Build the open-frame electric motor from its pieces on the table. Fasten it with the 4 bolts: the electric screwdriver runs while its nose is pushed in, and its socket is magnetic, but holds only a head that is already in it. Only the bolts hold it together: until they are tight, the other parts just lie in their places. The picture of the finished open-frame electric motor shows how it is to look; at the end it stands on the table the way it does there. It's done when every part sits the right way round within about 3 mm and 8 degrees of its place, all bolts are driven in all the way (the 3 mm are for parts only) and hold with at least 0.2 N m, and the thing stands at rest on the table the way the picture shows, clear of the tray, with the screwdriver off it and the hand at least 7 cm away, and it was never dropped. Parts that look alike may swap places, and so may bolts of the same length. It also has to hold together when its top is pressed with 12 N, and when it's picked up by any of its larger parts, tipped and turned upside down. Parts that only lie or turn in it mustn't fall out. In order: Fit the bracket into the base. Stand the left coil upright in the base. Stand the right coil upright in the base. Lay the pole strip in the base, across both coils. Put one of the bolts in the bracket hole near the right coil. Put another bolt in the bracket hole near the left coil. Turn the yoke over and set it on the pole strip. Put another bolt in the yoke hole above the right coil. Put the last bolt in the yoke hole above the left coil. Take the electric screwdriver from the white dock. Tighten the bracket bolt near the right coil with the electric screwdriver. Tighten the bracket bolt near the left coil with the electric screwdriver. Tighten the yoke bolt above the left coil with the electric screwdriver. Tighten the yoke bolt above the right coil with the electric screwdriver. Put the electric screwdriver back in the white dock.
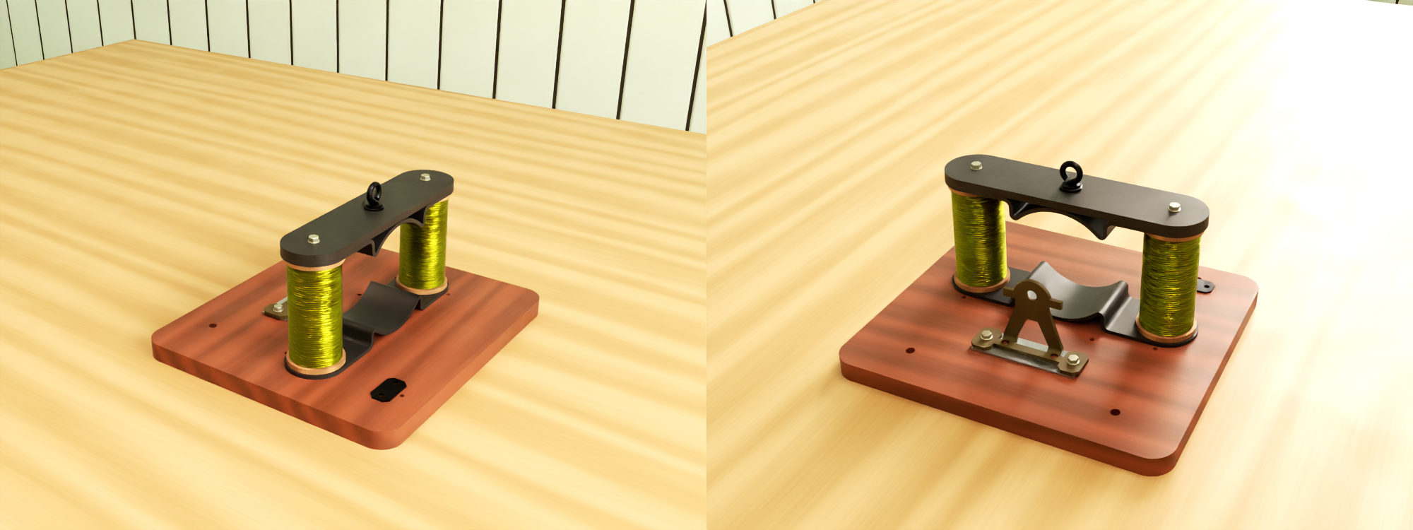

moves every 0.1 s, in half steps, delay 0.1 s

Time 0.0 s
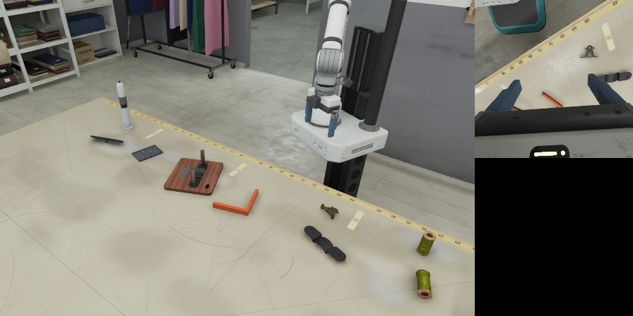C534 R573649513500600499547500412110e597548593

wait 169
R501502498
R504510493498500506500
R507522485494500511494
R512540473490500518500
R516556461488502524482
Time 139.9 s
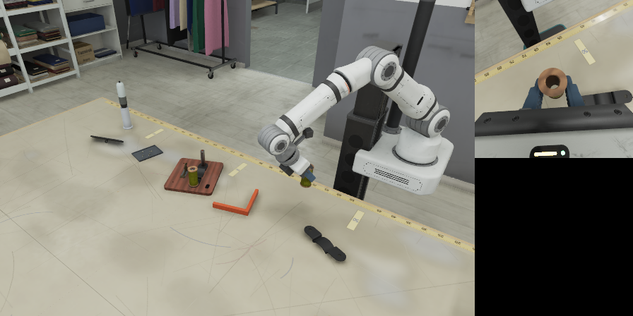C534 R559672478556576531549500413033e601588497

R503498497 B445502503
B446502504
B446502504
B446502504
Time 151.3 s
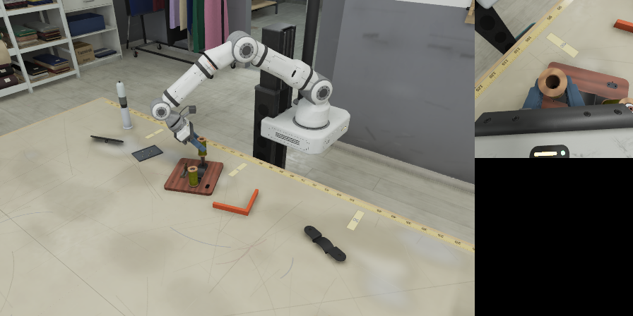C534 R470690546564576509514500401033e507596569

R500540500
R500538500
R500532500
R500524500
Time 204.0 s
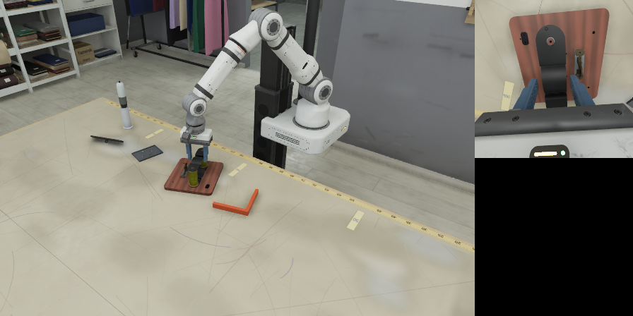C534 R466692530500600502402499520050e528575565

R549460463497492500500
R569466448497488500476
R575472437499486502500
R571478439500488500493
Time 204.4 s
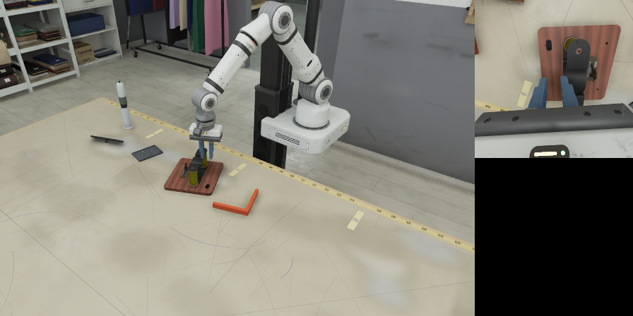C534 R477684521499600500401499514017e536569564

R555484452498490499500
R538490466498492499500
R518496484
hold
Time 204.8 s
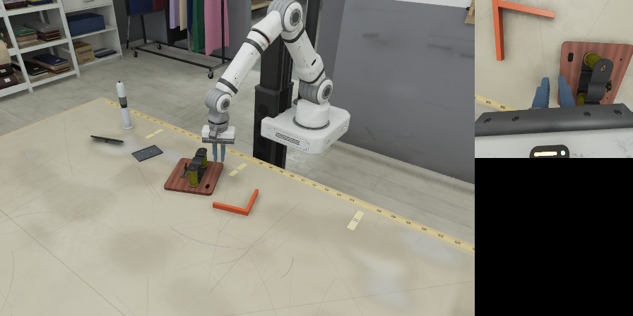C534 R488682512499600500400499507014e543566561

hold
hold
hold
hold
B497500500
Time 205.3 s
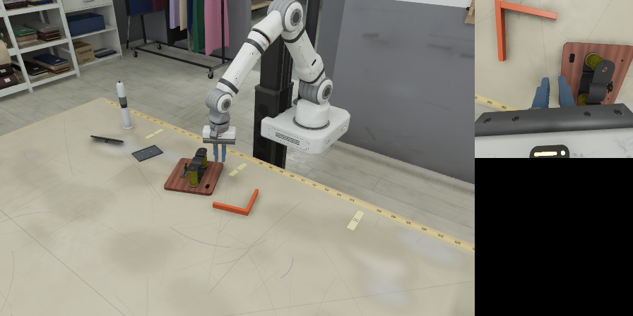C534 R488682512499600500400499507014e543566561

B492500500
B486500501
R500498500 B481500501
R501498498 B476500502
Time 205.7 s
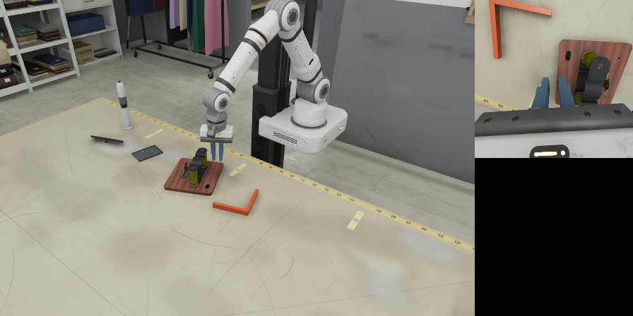C534 R485682515499600500400499507014e541566563

R503500497 B471500503
B466500503
R501500498 B461500504
B457500505
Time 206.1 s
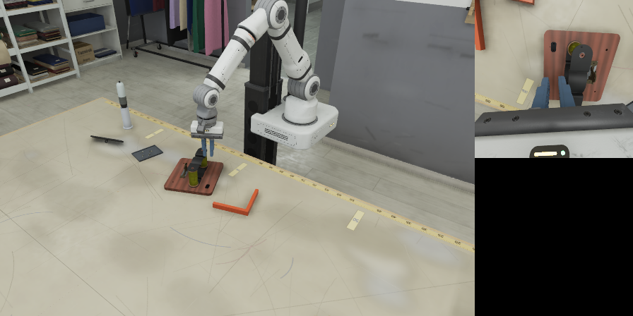C534 R475682522499600500400499507014e532566570

R501500498500498500500 B454499506
R503500497 B451499507
B448499506
B446499505
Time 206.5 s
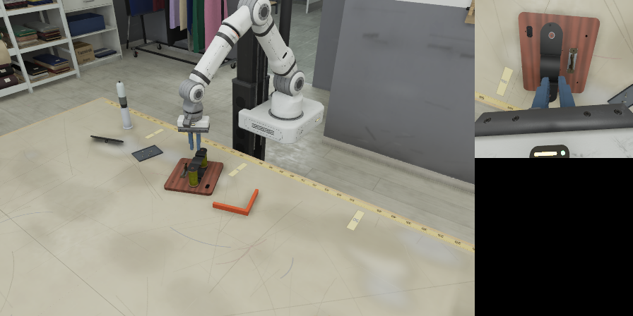C534 R462681533499600500400499505014e518566582

R497500503 B445499504
R499500502 B444499504
B444499503
R497500500 B444498503
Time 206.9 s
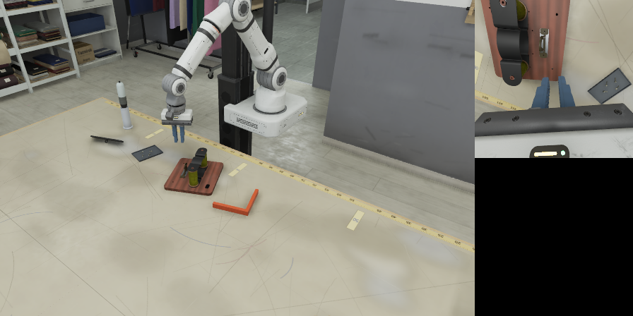C534 R444681547499600500400499504014e501566596

R497500500500502500500 B445498502
R497500500 B447498500
R496500502 B449498499
R497498503 B452498498
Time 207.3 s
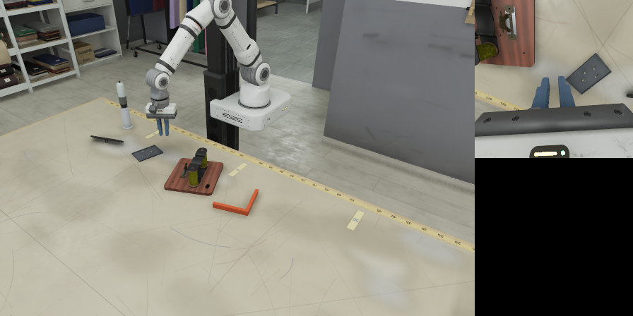C534 R427682560499600500400499503014e483566610

R497500503 B455498498
R499500502500502500500 B459498497
R498500499 B463498496
B467498496
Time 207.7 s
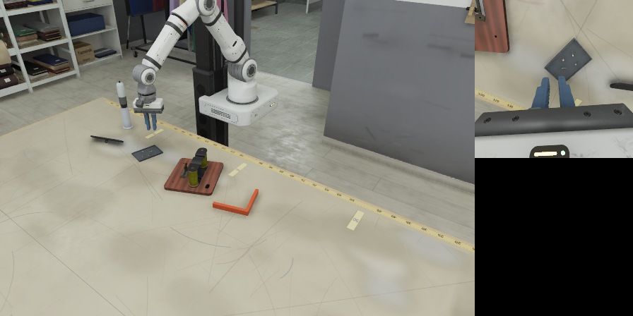C534 R413681571500600500400500503014e468566621

R500500500 B472498495
R499500502 B477498494
R499500502 B483498493
B489498493
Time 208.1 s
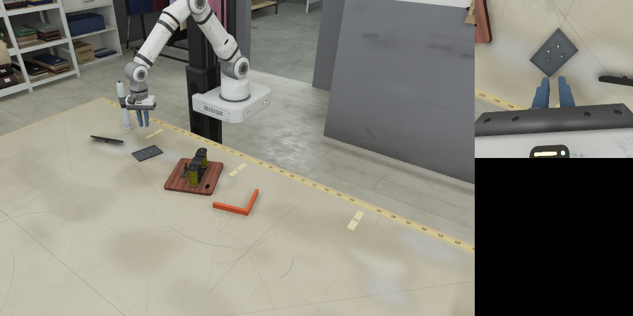C534 R404681577500600500400500503014e459566628

R500500500 B494498493
hold
hold
hold
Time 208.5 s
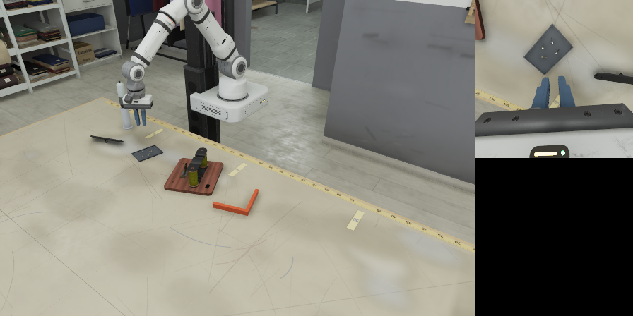C534 R402682580500600500400500503014e456567631

R504498498
R504498498
R504500498
hold
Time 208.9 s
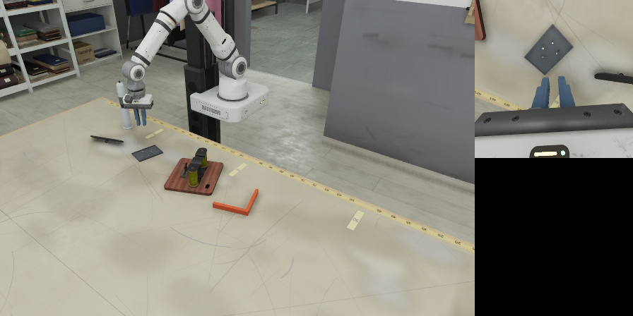C534 R402681579499600500400499503014e456566630

hold
hold
hold
B500500500
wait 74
R501504498494500501500
R504512495486502501500
R508524491472502503500
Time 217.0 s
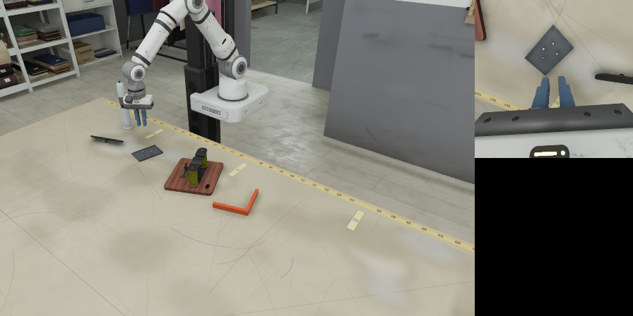C534 R402682579499600498400499503014e456566631

R511534486455504504500
R510536488452506505500
R506528489461506504500
R505522488468504505500
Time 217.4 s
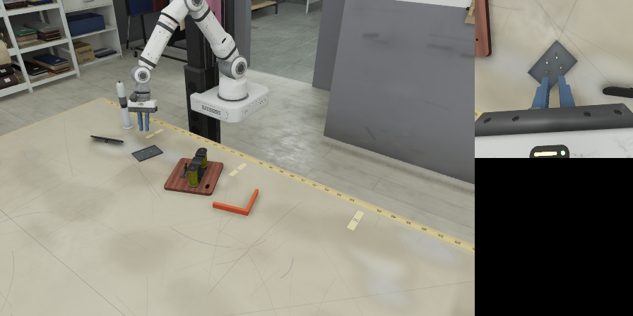C534 R404688577497596472400499506014e455565635

R505520488469504503500
R505520491469504503500
R505522491469504503500
R506520492468502505500
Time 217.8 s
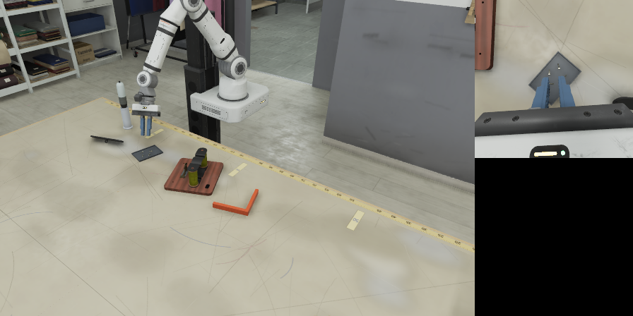C534 R406693575494587452400499510014e452566636

R504518493468502505500
R506524489462504505500
R507532485452506505500
R505534488451506506500
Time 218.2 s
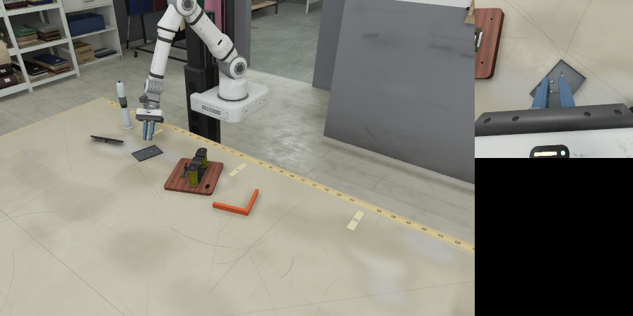C534 R407698573491573433401499512014e445570635

R502534494461506507500
R504528498476504504500
R504522498489502501500
R501512498
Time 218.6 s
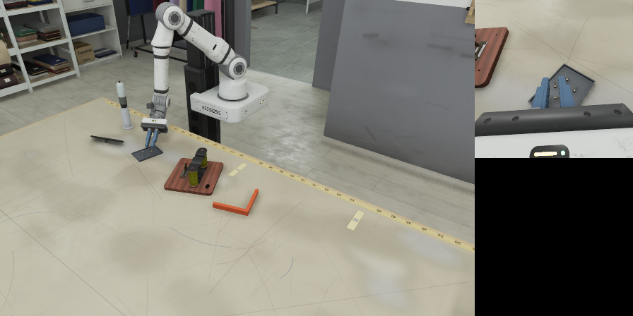C534 R408705571486552416401500516014e433583631

hold
hold
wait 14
R500502500
R499506494
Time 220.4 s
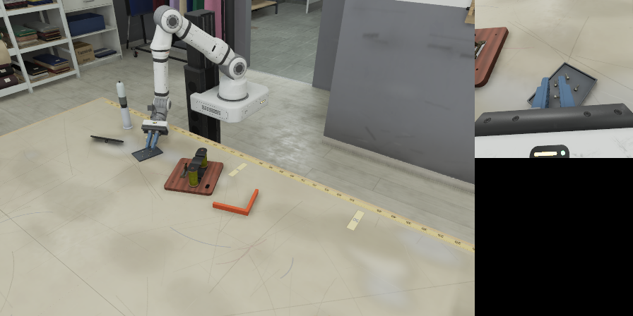C534 R409707571486551415401500516014e432585630

R496512489500504500500
R494518485
R496522486499504502500
R496518492500504500500
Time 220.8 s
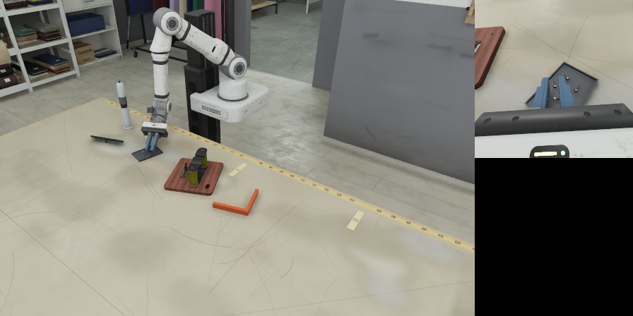C534 R408709569485551415402500518014e431587628

R498510496
hold
hold
R500502500500500500486
hold
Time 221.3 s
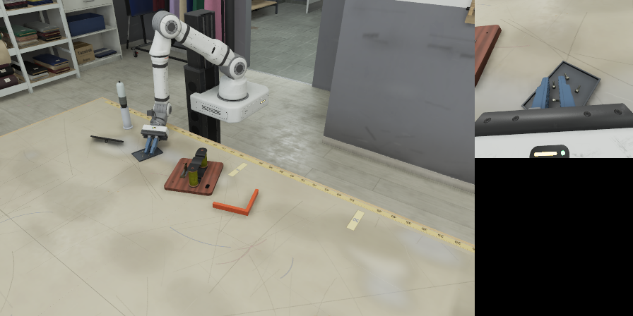C534 R407711568483551415402500519014e430589626

hold
hold
hold
hold
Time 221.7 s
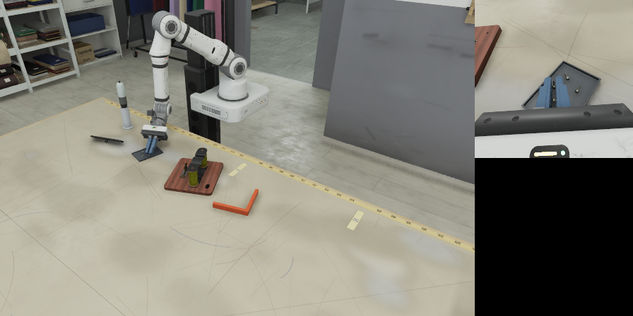C534 R407711568483550415402500519006e430590626

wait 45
R500498500
R500494500
R504484498501494506500
R505476497503486513500
R511474493507474524500
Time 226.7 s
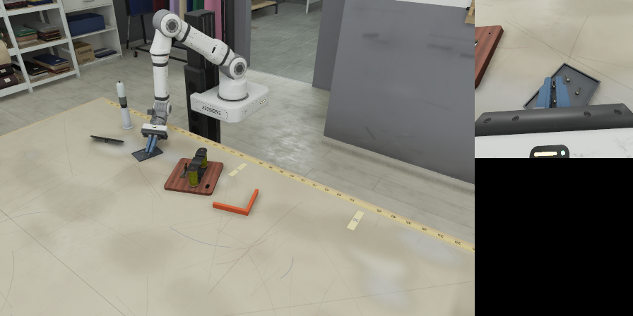C534 R408709568484550415401498517006e431588626

R518478491509460533500
R523480488509452539500
R526482485510448542500
R529482480508448543500
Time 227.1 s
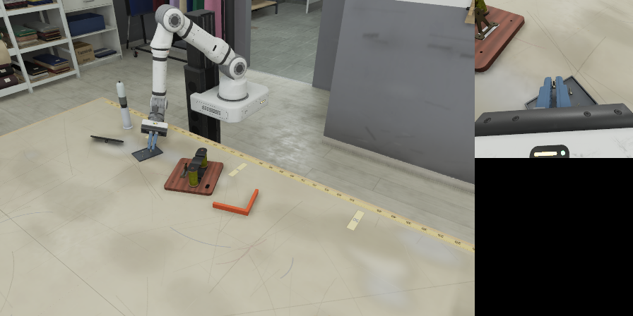C534 R411705566496553415404473487006e434584628

R529484480506448543500
R534486481504448542500
R534488481504446542500
R535490480504446542500
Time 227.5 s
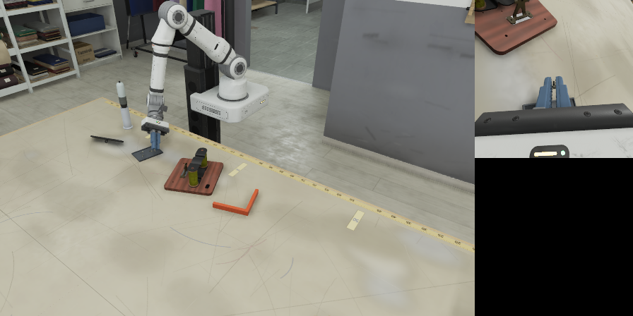C534 R418701562511558419429447453006e438580628

R536492481504446542500
R538490479501446543500
R538490479500446541500
R535492480500446541500
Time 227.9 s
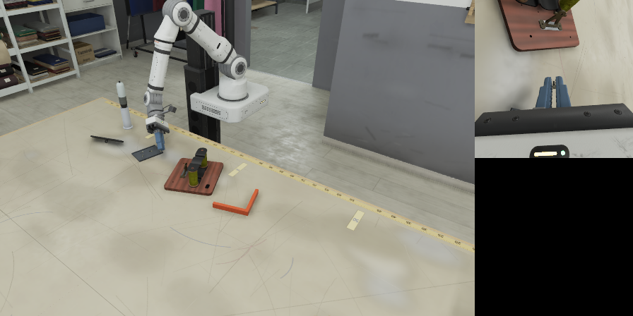C534 R425699557522564427472432432006e443578626

R535494480500446541500
R535494480498446540500
R535496480498446540500
R533498478497444539500
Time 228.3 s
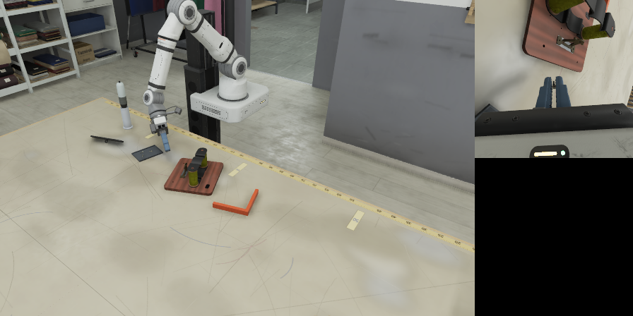C534 R432698553530571436520430431006e448575623

R535500480497444539500
R532500480497444539500
R531498481495444537500
R527500483495444537500
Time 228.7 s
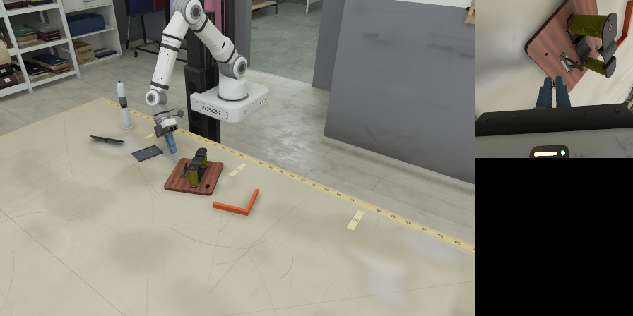C534 R439698548532579447564441451006e454574620

R524502483495444537500
R526504485494444536500
R526506485495442535500
R523506485495442535500
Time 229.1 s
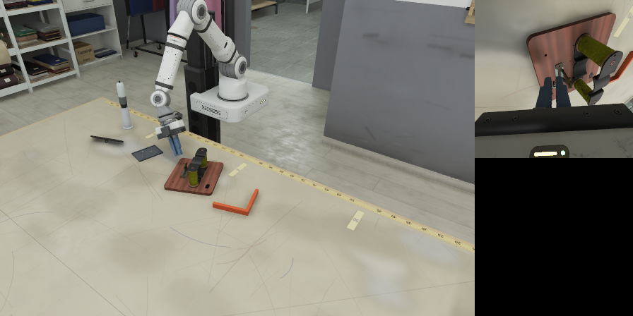C534 R445698545530585457591461486006e459574616

R520506485495442535500
R519506487495442535500
R516508487496442533500
R513512490497444532500
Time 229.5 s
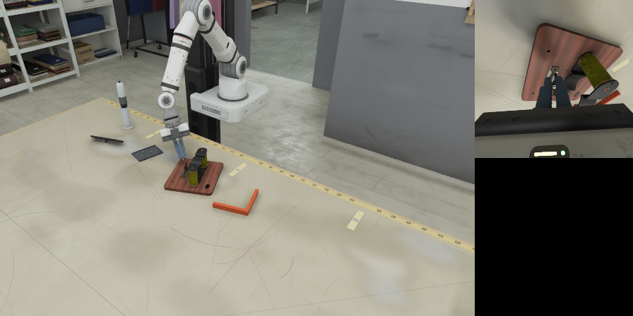C534 R449699542525590465595485528006e464574613

R511516493497448529500
R507520495498460522500
R503524497499474514500
R501524498499486507500
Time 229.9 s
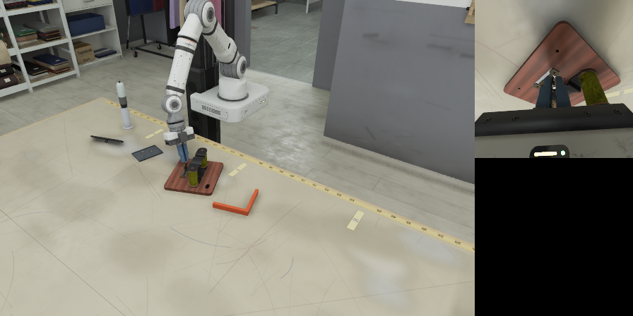C534 R451703540518594471581502558006e467575610

R500518500
R500510500
hold
hold
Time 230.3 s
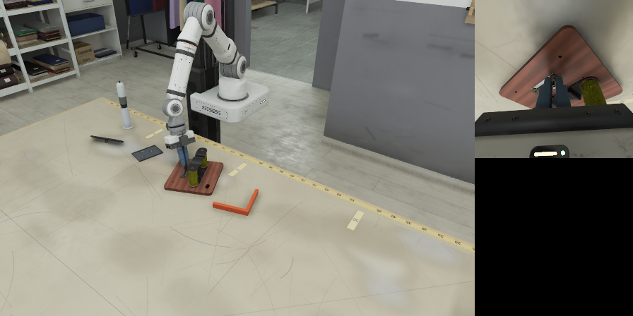C534 R451706540518594471579504562006e466577608

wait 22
R500502500
R500506500
R502508501498500499500
R502510501
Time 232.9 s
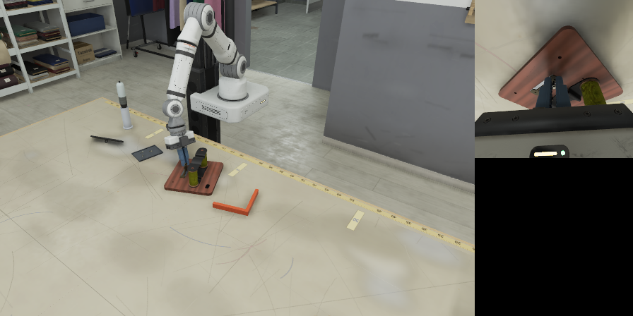C534 R451707540518594471579504561006e466577607

R500508500
hold
R500502500
hold
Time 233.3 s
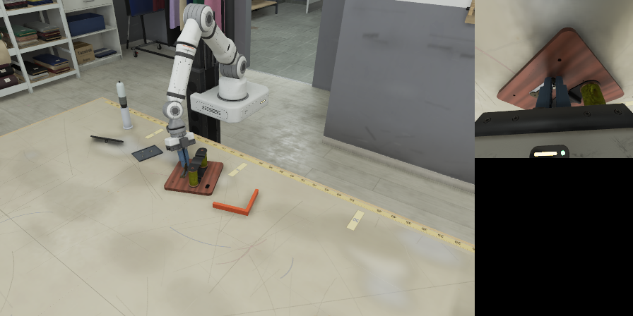C534 R452709540518594471579504561006e466578607

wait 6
R500502500
hold
R498504499
hold
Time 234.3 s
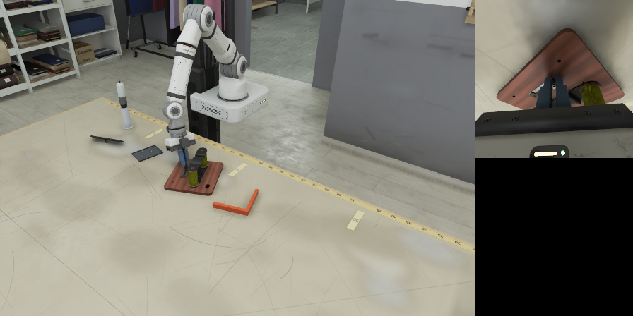C534 R452709540518594471579504561006e465579606

hold
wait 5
R500500500500500500514
R500500500500500500506
hold
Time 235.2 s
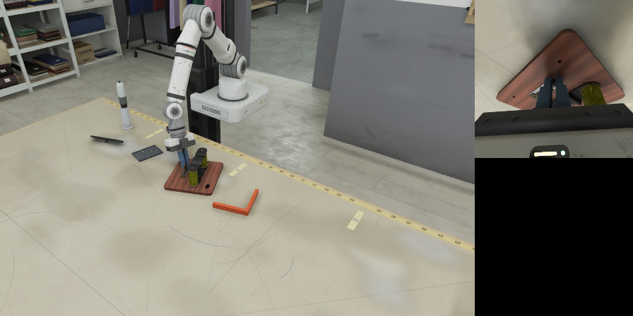C534 R451710540518594471579504562006e465579606

hold
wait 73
R500498500
R500494500
R500488500
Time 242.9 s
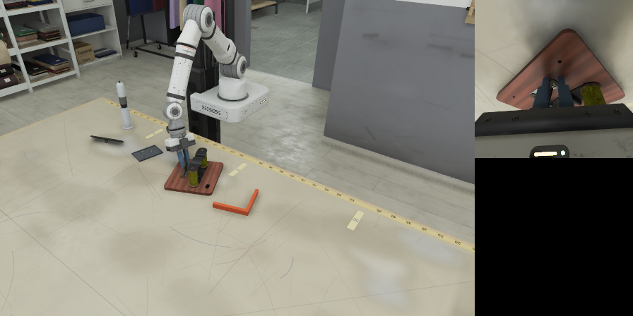C534 R451709540518594471579504561012e465579606

R499476504500500503500
R497466510502498504500
R483466520508494512500
R467476530516490521500
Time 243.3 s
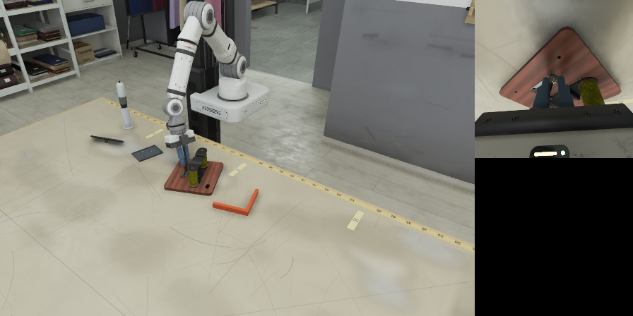C534 R451705541517594471578505562012e467576609

R454488540525486533500
R445498545531482541504
R439506549536480548500
R434508552538478552500
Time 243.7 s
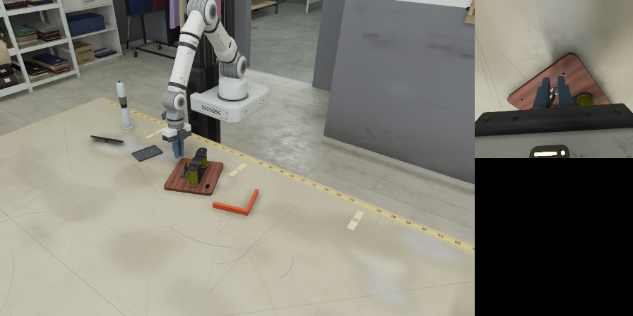C534 R443702549498599487570510570012e469573611

R434506552538478555500
R436506553538478555500
R435504550538478555500
R435500550538478555500
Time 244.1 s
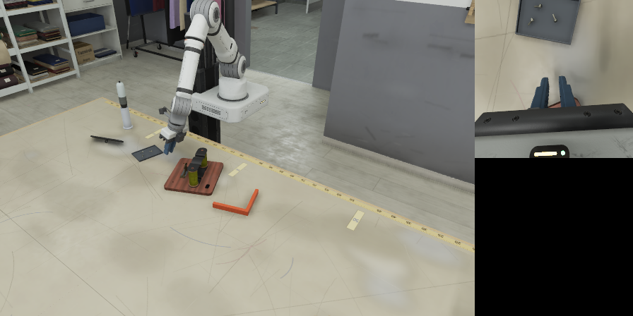C534 R429703559463592509554513583016e472575607

R437498549538478555503
R438498547538478552500
R446502541533480545500
R459508531525486536495
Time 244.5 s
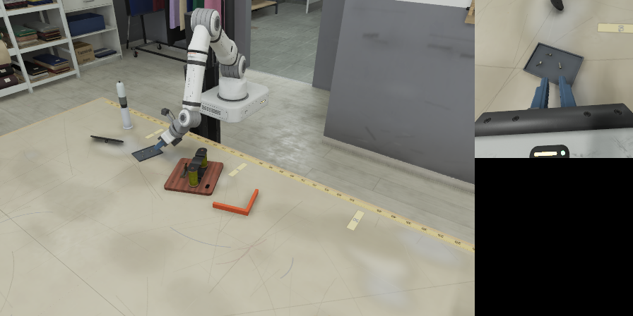C534 R416703570429567522536507593018e473582600

R476514519515492523500
R490516510508496512500
R497512503502498504505
R500506500
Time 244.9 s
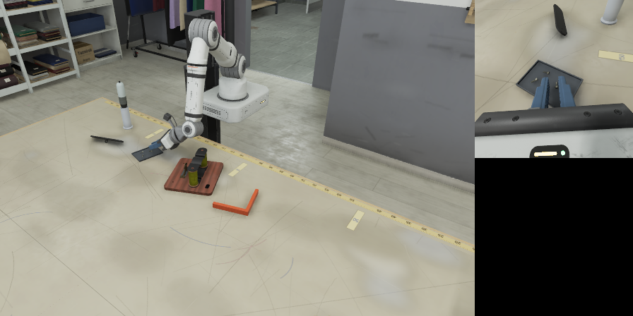C534 R410706574417551524528501596013e471590594

hold
hold
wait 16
R496508502
R493516505501502498500
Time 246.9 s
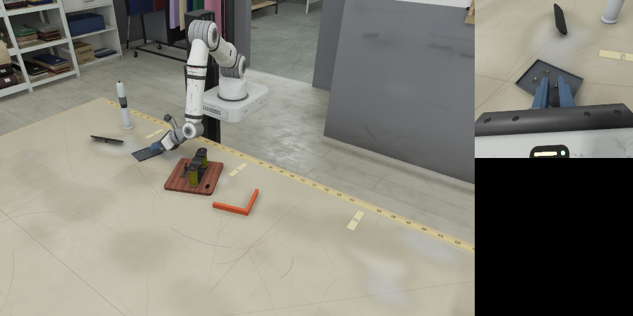C534 R410707574417551523528501596014e471591594

R489522507501504498500
R488520505500504500500
R492516504
R497508500
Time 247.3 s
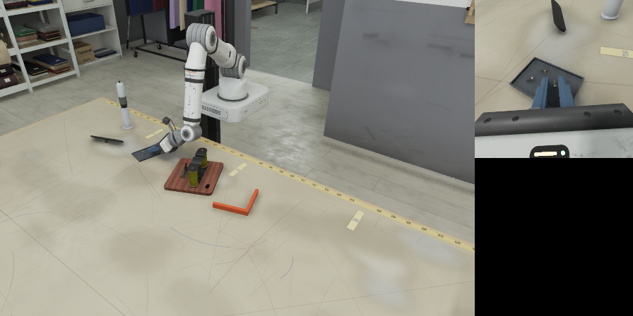C534 R408711575418551525530500595014e468594592

hold
R500504500500500500486
hold
hold
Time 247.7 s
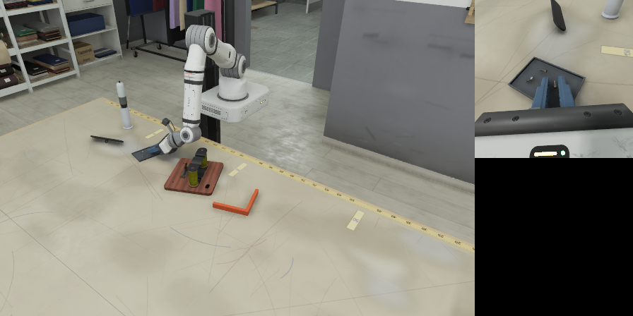C534 R407711575417550525530501595014e468595592

hold
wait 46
R500502500
R500498500
R501492498
